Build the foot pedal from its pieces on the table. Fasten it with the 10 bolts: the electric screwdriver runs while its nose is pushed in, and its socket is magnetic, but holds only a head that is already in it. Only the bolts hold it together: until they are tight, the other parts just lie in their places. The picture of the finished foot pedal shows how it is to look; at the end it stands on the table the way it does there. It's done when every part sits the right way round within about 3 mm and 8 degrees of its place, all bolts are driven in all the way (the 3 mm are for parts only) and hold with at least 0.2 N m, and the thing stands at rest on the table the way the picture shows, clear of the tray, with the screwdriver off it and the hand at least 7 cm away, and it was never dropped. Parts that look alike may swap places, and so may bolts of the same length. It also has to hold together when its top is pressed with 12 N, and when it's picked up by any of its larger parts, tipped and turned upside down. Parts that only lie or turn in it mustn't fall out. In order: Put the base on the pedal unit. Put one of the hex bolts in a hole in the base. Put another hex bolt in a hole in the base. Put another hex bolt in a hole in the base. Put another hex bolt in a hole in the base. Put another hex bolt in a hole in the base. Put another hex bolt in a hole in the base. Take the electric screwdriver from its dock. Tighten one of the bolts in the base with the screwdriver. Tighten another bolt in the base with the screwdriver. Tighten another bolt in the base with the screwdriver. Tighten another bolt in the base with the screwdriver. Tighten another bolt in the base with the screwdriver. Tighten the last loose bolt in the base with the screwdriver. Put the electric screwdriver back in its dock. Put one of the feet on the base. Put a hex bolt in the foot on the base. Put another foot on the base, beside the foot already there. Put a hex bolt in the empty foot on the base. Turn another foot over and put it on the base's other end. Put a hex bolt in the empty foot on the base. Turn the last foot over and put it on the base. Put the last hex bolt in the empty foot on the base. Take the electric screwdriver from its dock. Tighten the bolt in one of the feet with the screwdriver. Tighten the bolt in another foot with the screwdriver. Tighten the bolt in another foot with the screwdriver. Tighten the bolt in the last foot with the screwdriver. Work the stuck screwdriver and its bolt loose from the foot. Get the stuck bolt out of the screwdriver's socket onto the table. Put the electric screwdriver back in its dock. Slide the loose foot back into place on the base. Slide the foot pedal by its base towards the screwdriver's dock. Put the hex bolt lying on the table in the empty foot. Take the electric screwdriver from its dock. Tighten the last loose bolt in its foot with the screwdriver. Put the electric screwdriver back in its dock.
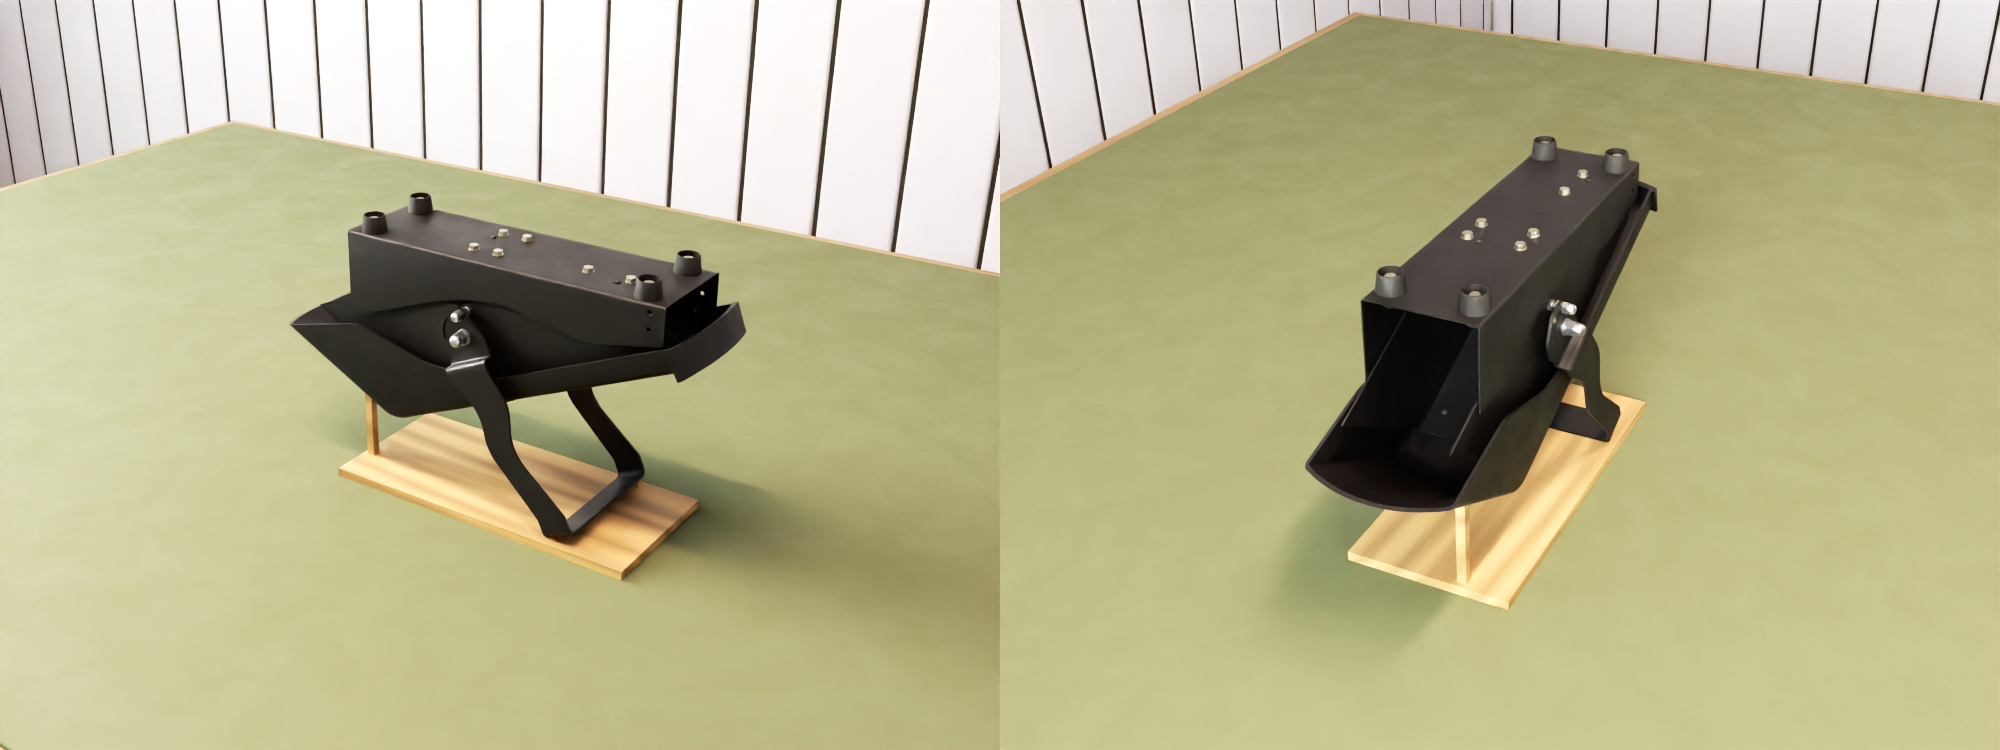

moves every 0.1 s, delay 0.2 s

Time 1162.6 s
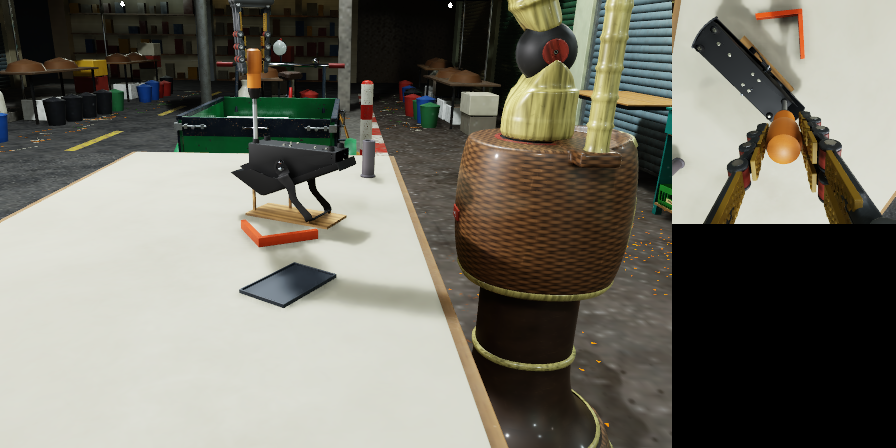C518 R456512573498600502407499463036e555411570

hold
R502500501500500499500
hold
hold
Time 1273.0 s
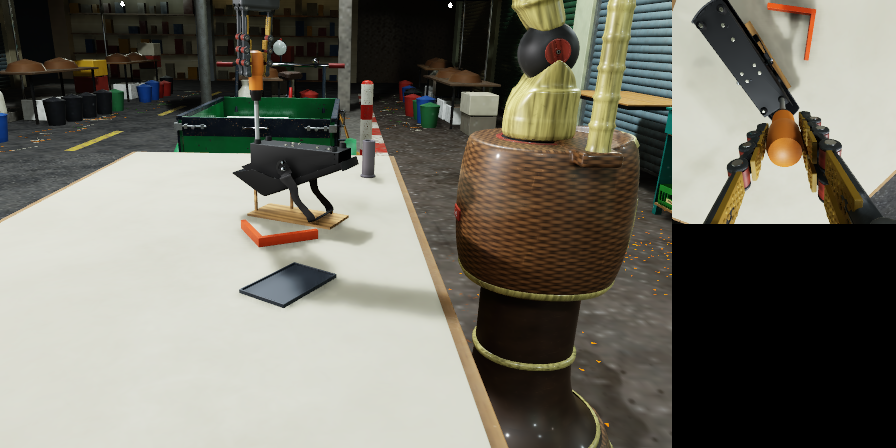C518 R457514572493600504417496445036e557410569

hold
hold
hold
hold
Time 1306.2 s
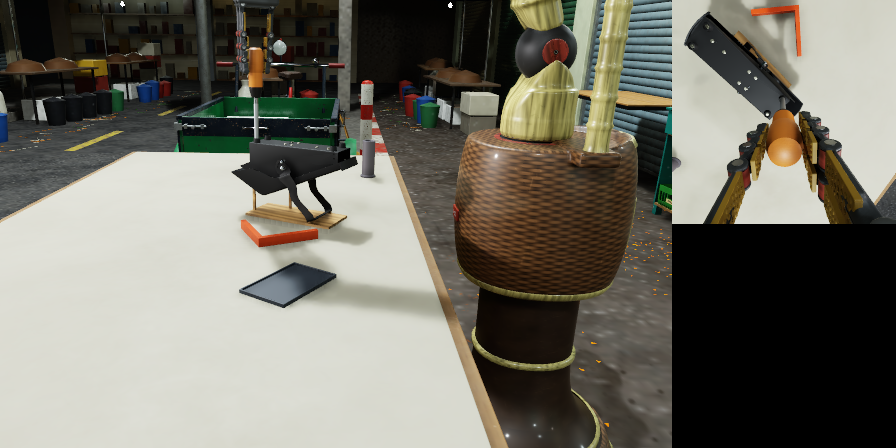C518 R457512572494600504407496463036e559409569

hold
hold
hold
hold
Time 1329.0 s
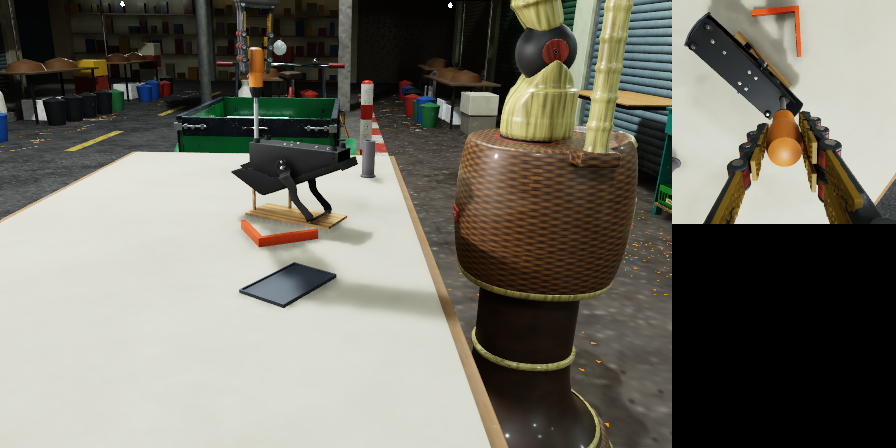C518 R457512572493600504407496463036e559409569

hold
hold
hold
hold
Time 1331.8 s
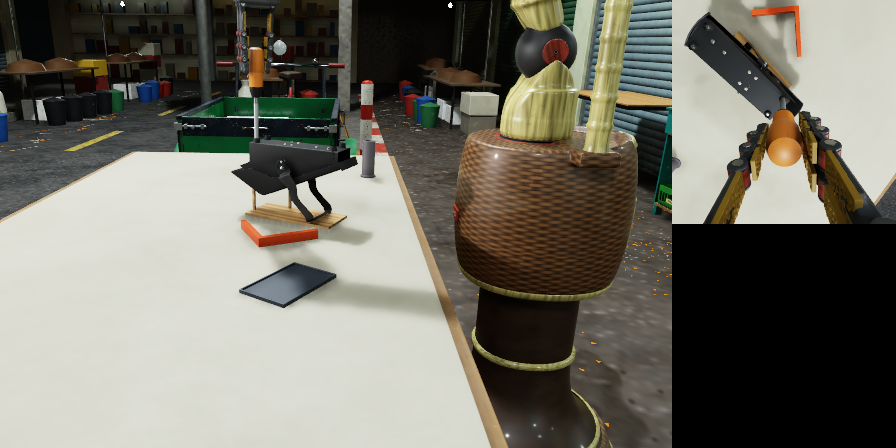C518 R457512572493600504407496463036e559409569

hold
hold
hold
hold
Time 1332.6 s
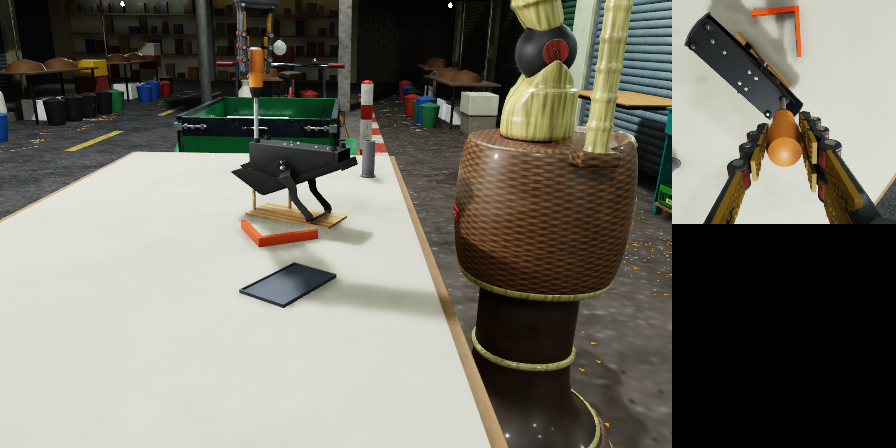C518 R457512572493600504407496463036e559409569

hold
hold
hold
hold
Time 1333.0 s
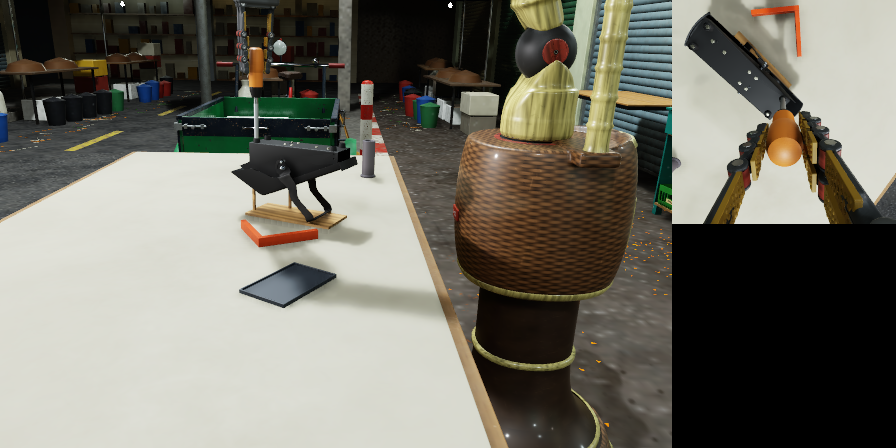C518 R457512572493600504407496463036e559409569

hold
hold
hold
hold
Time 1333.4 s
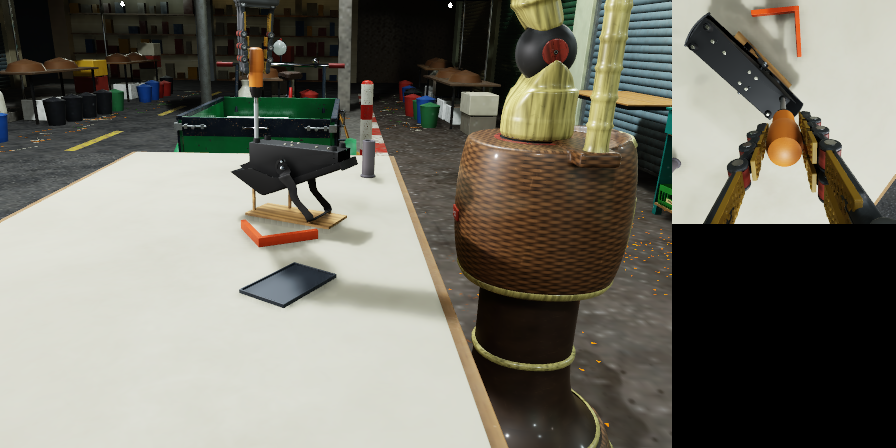C518 R457512572494600504407496463036e559409569

hold
hold
hold
hold
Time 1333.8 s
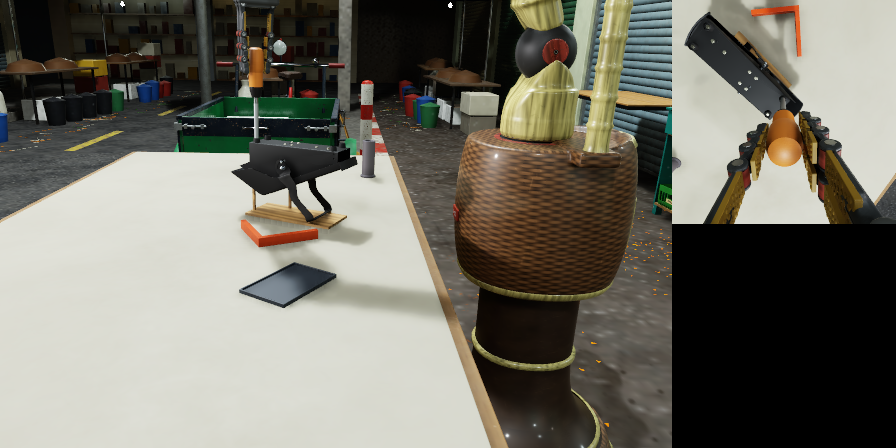C518 R457512572494600504407496463036e559409569

hold
hold
hold
hold
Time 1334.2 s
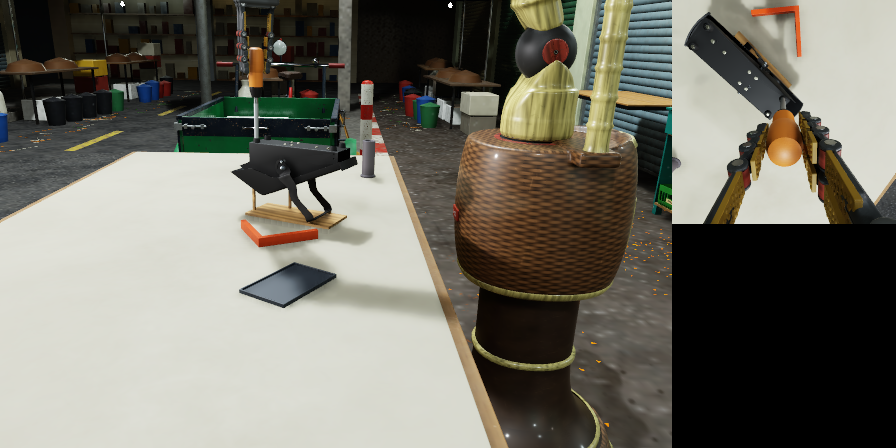C518 R457512572494600504407496463036e559409569

hold
hold
hold
hold
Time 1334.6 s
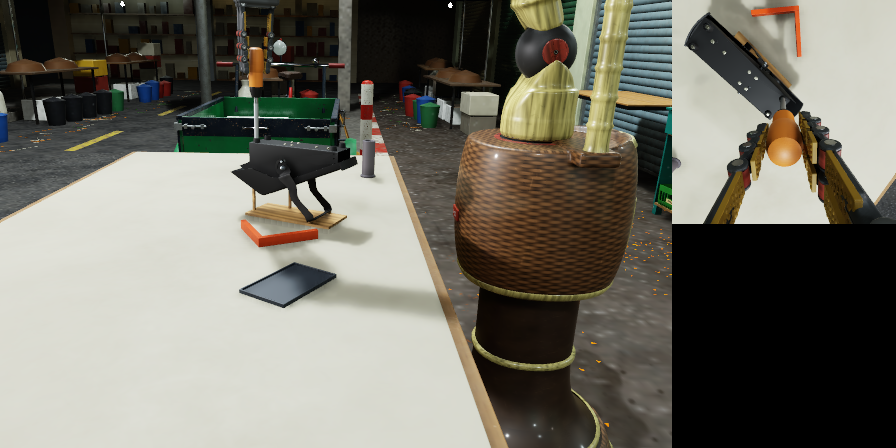C518 R457512572494600504407496463036e559409569

hold
hold
hold
hold
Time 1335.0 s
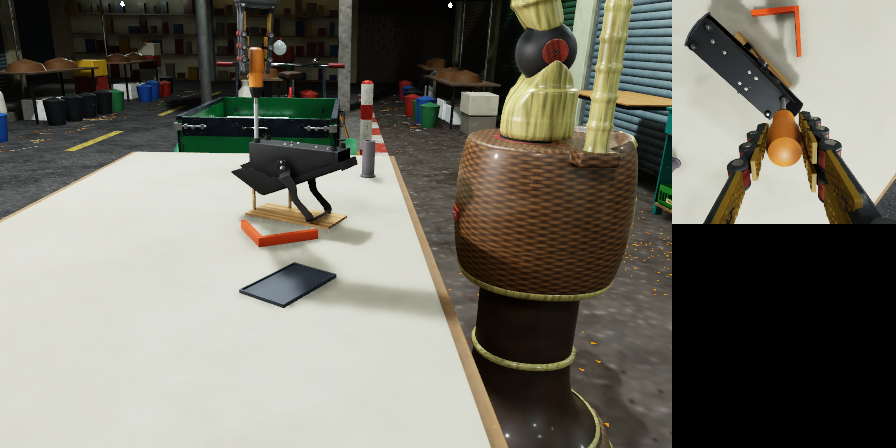C518 R457512572493600504407495463036e559409569

hold
hold
hold
hold
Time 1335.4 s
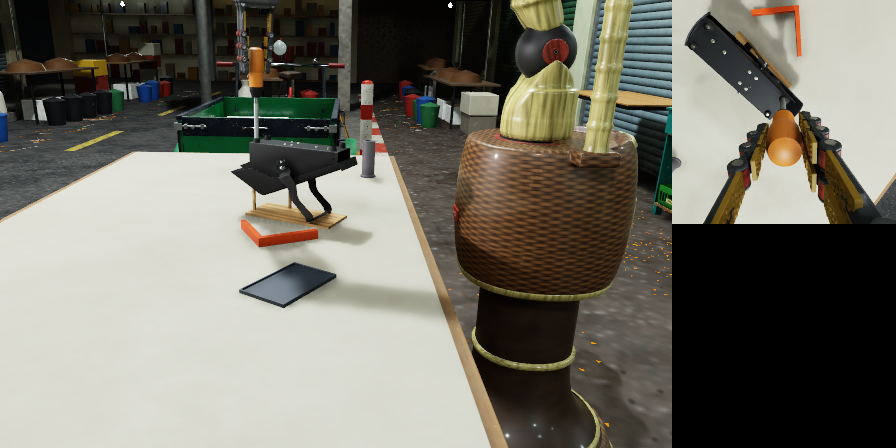C518 R457512572494600505407496463036e559409569

hold
hold
hold
hold
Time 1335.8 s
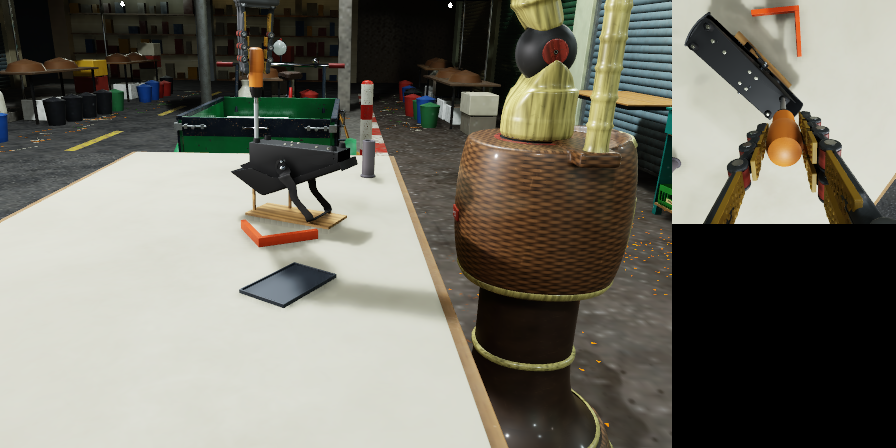C518 R457512572493600504407496463036e559409569

hold
hold
hold
hold
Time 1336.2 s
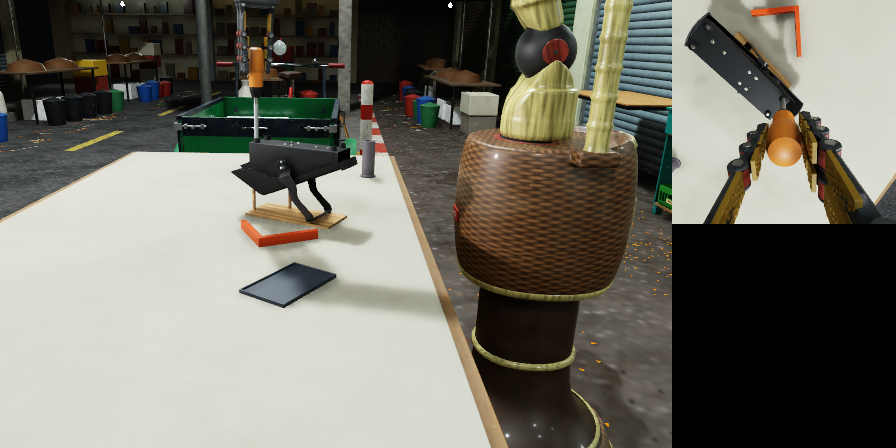C518 R457512572494600504407496463036e559409569

hold
hold
hold
hold
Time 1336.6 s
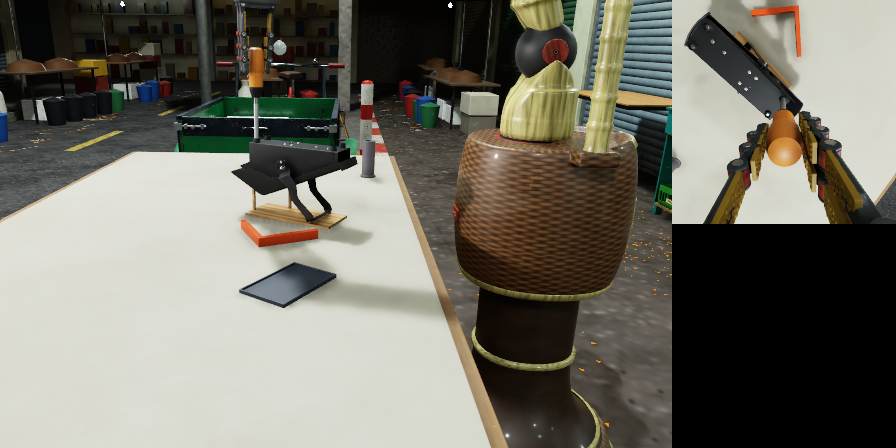C518 R457512572493600504407496463036e559409569

hold
hold
hold
hold
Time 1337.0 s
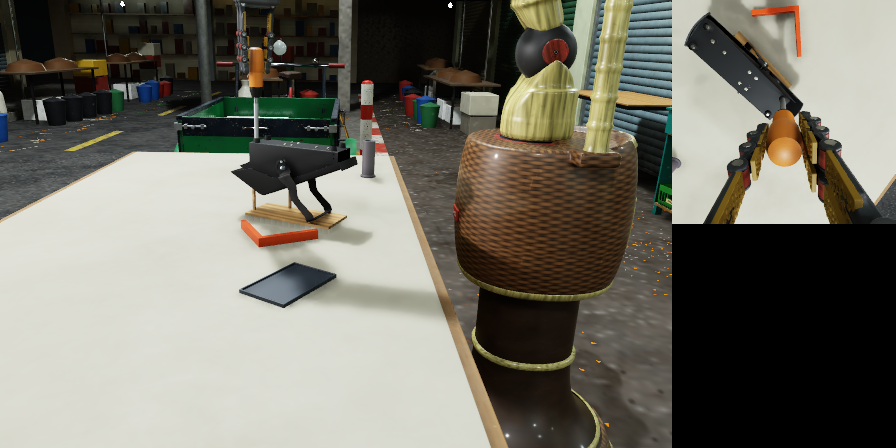C518 R457512572494600504407496463036e559409569

hold
hold
hold
hold
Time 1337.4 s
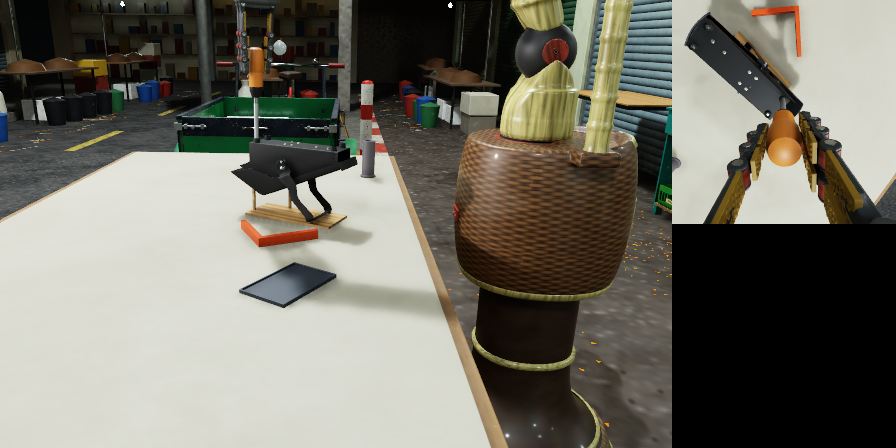C518 R457512572493600504407496463036e559409569

hold
hold
hold
hold
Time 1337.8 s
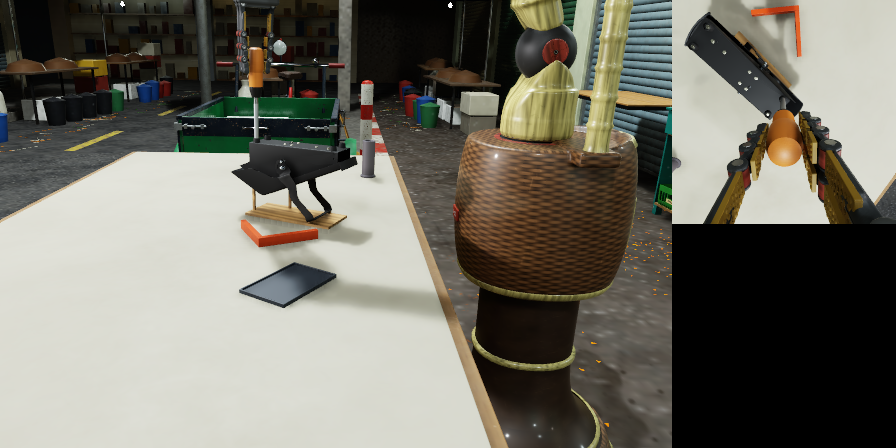C518 R457512572493600504407496463036e559409569

hold
hold
hold
hold
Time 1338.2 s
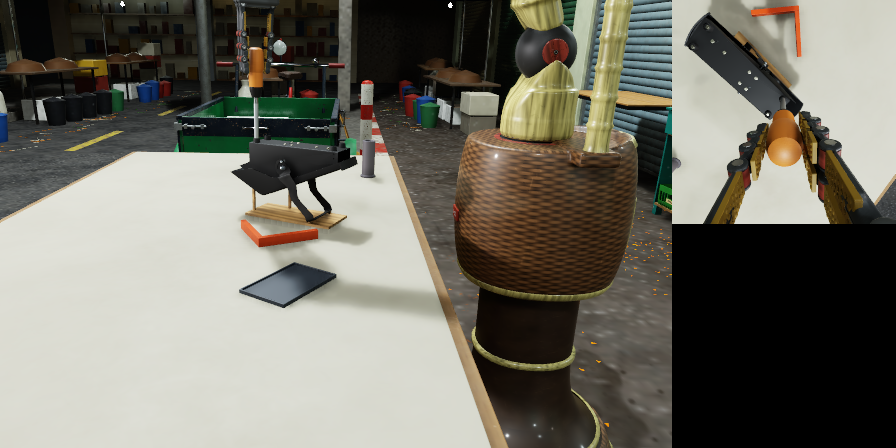C518 R457512572494600504407496463036e559409569

hold
hold
hold
hold
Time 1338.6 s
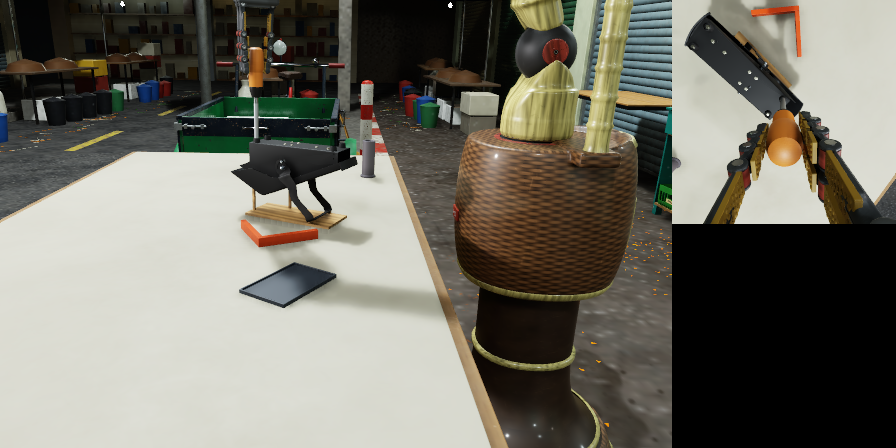C518 R457512572494600504407496463036e559409569

hold
hold
hold
hold
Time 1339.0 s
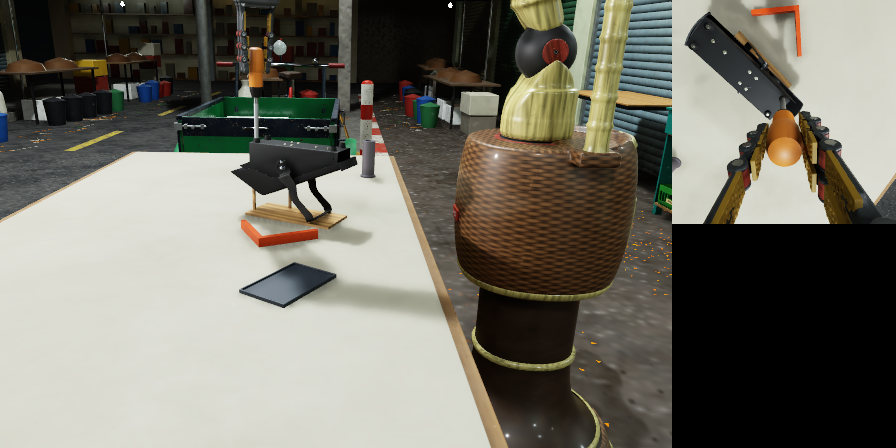C518 R457512572494600504407496463036e559409569

hold
hold
hold
hold
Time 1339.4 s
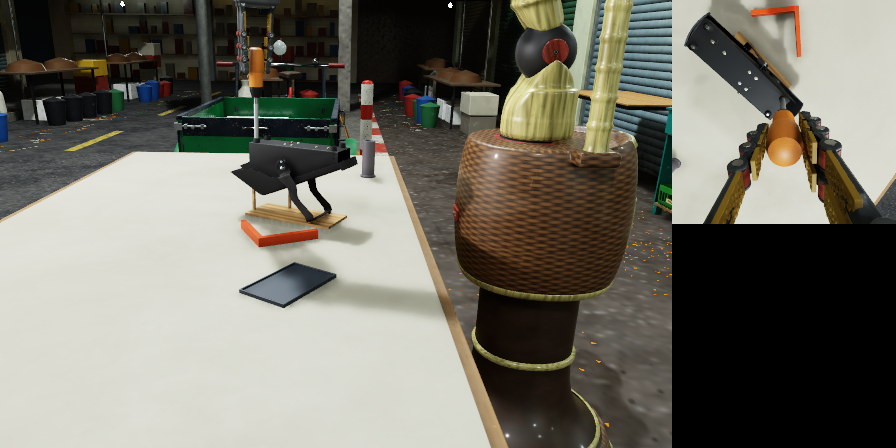C518 R457512572493600504407495463036e559409569

hold
hold
hold
hold
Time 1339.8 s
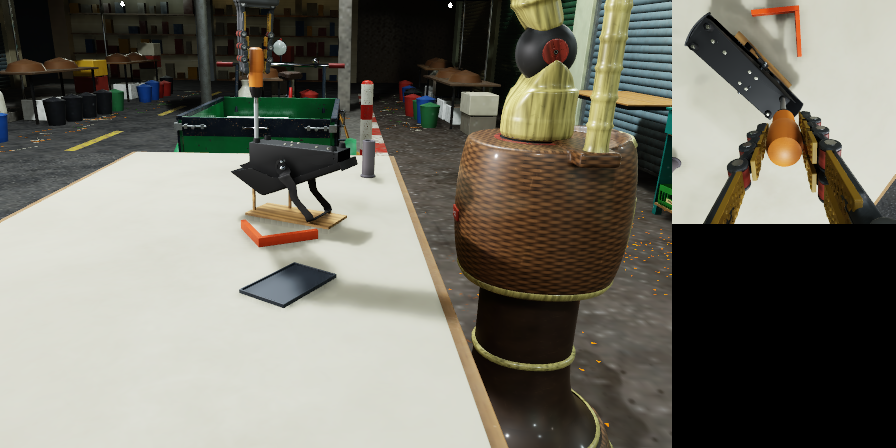C518 R457512572494600504407496463036e559409569

hold
hold
hold
hold
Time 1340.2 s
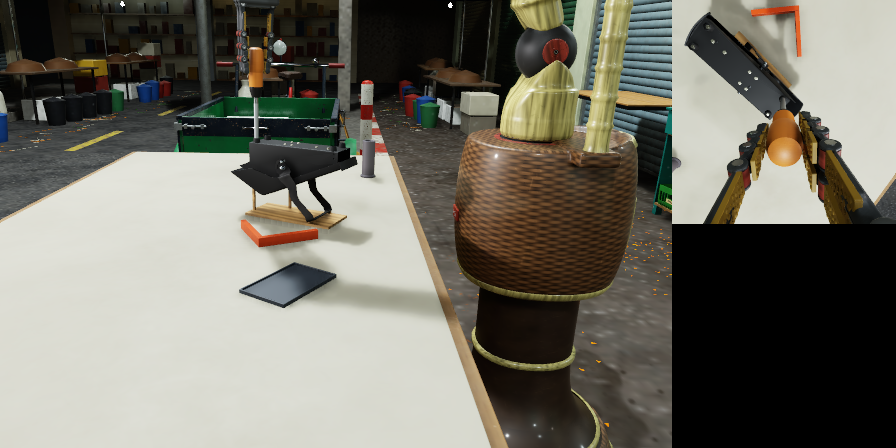C518 R457512572494600505407496463036e559409569

hold
hold
hold
hold
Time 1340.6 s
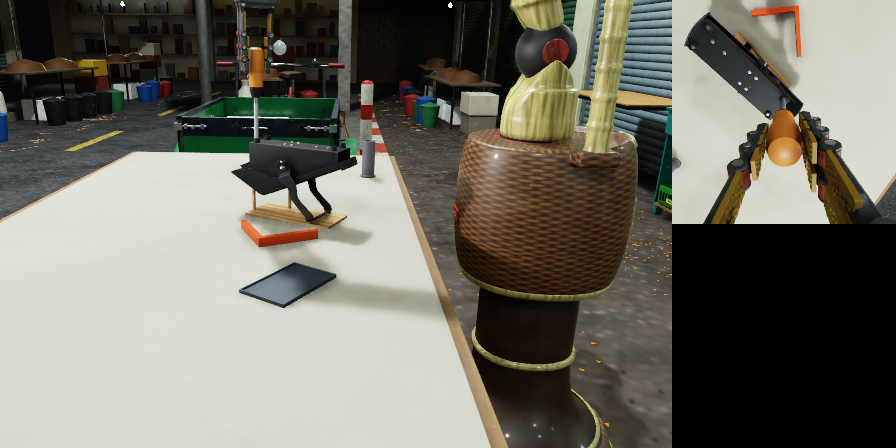C518 R457512572494600504407496463036e559409569

hold
hold
hold
hold
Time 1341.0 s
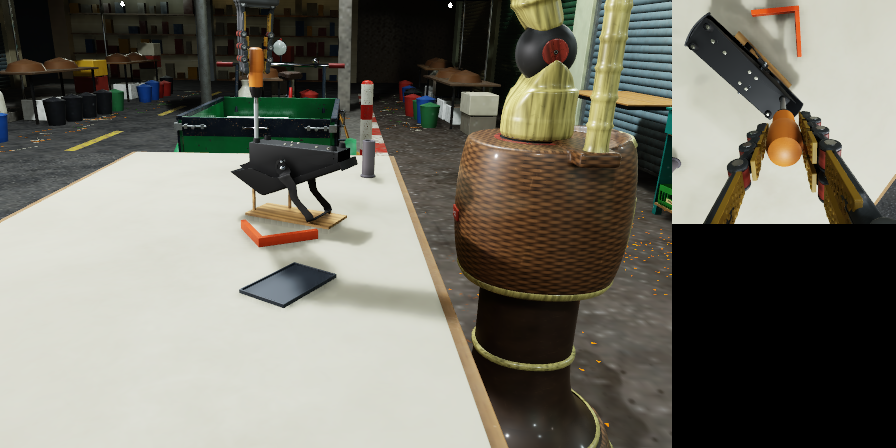C518 R457512572494600504407496463036e559409569

hold
hold
hold
hold
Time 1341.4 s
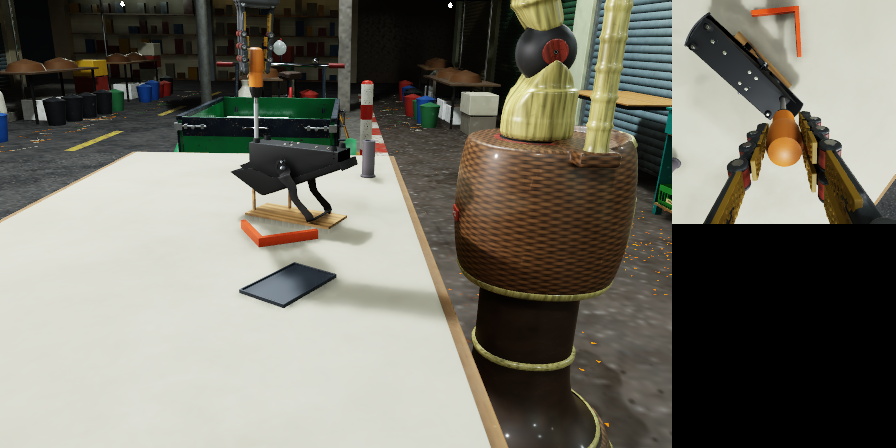C518 R457512572494600504407496463036e559409569

hold
hold
hold
hold
